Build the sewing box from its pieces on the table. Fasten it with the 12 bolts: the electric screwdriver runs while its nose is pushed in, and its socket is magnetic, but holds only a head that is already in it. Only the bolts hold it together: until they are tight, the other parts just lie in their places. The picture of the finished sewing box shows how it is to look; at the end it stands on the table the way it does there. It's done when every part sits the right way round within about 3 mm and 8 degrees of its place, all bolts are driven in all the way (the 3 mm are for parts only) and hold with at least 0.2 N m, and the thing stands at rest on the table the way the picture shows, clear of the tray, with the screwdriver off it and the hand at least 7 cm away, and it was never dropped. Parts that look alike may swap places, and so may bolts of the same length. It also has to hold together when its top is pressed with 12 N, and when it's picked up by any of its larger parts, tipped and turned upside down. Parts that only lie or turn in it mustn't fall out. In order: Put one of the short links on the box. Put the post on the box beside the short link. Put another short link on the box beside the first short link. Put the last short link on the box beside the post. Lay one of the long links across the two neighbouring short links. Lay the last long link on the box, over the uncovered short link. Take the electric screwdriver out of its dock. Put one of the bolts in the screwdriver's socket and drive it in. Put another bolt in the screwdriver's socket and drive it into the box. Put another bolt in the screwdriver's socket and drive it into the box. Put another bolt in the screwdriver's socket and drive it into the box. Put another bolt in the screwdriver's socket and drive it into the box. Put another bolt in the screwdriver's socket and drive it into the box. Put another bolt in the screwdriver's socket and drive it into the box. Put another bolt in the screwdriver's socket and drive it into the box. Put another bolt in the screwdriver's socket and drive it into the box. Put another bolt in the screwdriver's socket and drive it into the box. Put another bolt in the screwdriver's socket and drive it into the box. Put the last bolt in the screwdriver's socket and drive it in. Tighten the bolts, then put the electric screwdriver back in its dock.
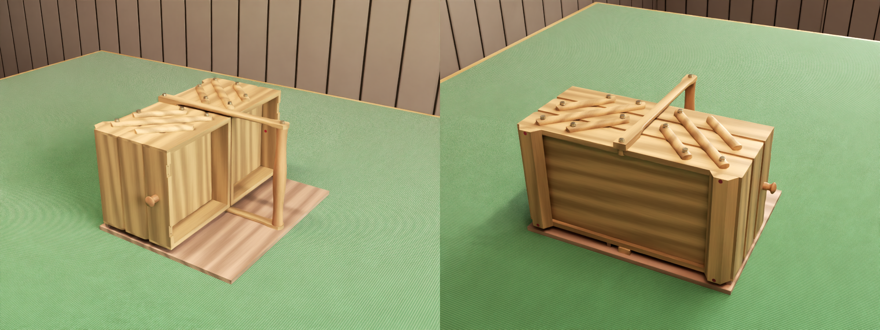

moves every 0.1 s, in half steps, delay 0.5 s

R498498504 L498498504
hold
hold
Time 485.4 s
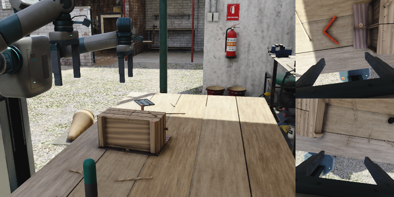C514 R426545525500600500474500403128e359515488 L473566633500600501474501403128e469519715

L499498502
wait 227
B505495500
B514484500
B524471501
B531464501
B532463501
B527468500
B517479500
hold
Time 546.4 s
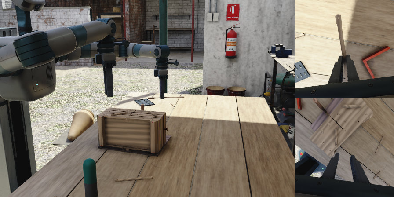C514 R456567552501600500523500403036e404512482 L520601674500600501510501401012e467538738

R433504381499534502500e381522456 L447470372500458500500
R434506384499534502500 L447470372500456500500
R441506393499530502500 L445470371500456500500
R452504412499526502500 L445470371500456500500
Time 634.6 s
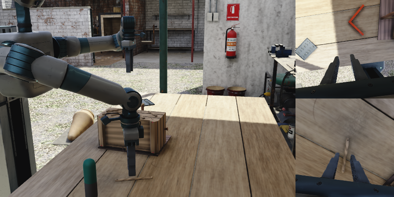C514 R481625499500600500490500599036e405521481 L476565678499600500474500403036e455529754

hold
hold
hold
hold
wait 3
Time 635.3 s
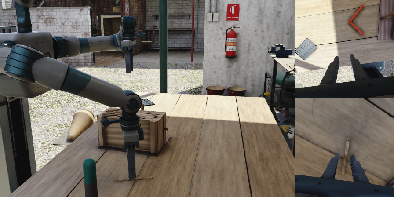C514 R481625499501600500490501599036e405521481 L476565679499600500474500403036e455529754

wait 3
R498498499500500500497
R503506504502500501508
R507518508502500501497
R509528509
R507532508
R503524504
R500512500498502499508
R498504499500500500497
R497500501500500500500
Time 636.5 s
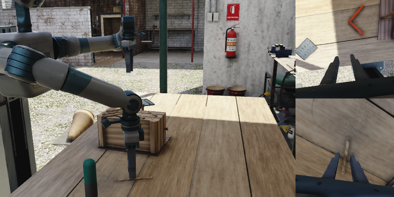C514 R482627499500600500490500599034e407523482 L476565679499600500474500403036e455529754

R497500501500500500497
hold
R497498501500500500497
hold
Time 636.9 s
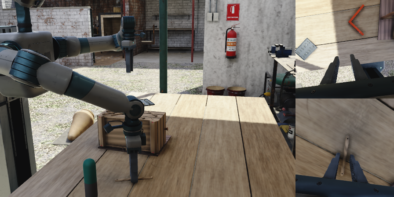C514 R483631500500600500490500600027e408525482 L476565679499600500474500403036e455529754

hold
hold
hold
hold
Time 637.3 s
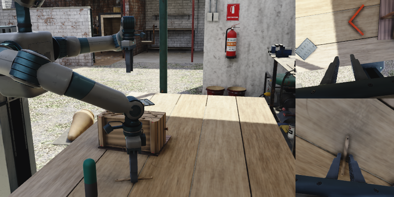C514 R483631500500600500490500600021e408525482 L476565679499600500474500403036e455529754

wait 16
R498500499
R498502499501500498497
R498502499501500498508
R497500501500500500497
hold
R497500501500500500497
hold
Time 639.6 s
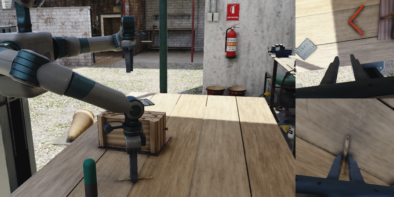C514 R483631500500600500490500600018e408525482 L476565679499600500474500403036e455529754

R497500501500500500497
hold
R497494501500500500500 L498500495497498501500
R497472501500500500496 L501504471488486503500e499490502
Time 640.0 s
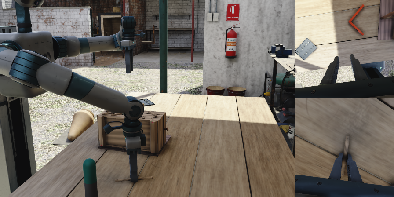C514 R483631500500600500490500600012e408525482 L476565679499600500474500403036e455529754

R497442505503500499508 L501510443473472509500
R500404518508500497500 L504516409459456516500e496506503
R499384535518500495500 L505524385448444526500
R498374564530500492500 L508524368441436534500
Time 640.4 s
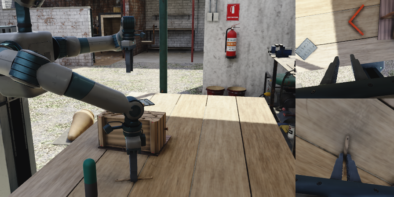C514 R483631500500600500490500600011e408525482 L476565678499600500475499403036e455529754

R496382587541500489500 L507524361440434542500
R494394613554500486500 L508520359440436546500
R493406628563500484500 L510516360442438552500
R494416641569500482500 L510516360441442558500
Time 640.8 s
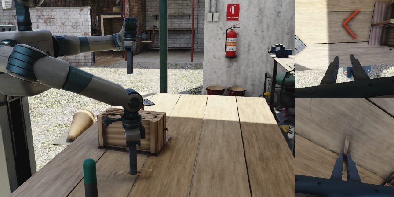C514 R483619502502600504490496599011e405518480 L477567666494598481495481402036e455529755

R494422646573500482500 L512514361443446563500
R494424650574500480500 L513516364444452569500
R495424649577500479500 L512514366445456573500e508606457
R493422648577500479500e473576487 L513514368447462577500
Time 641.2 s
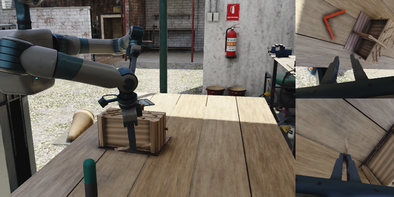C514 R482600521509594533489468594011e397516476 L478572641483581444541454421036e455539753

R491422642577500479500 L512512370448468579500
R492418641575502479500 L513510373450474580500
R490424631571502481500 L513512382451480578500
R491436611562502483500 L513512400458486568500e491630409
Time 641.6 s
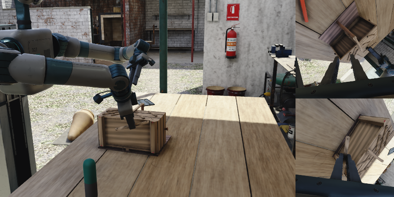C514 R482590542517576563484439578011e391524471 L480574622476556421572455447036e455553748

R492450585548502488500e504578511 L508508424468492553500
R494468553530500492500 L505504453480496532500
hold
R497492512505500498500
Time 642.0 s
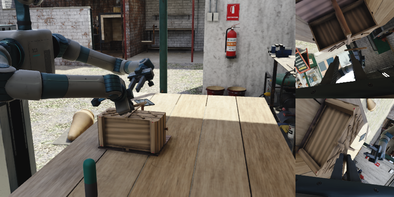C514 R480576567524539589475414544011e388536470 L482576599473516405594485470036e456572737

hold
hold
hold
hold
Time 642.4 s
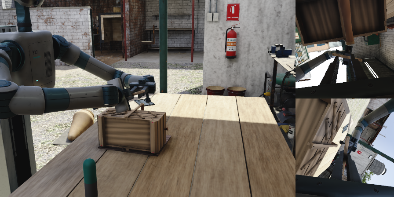C514 R480571575526523594472409530011e388546472 L483577591473500404596500473036e454585727

hold
hold
hold
hold
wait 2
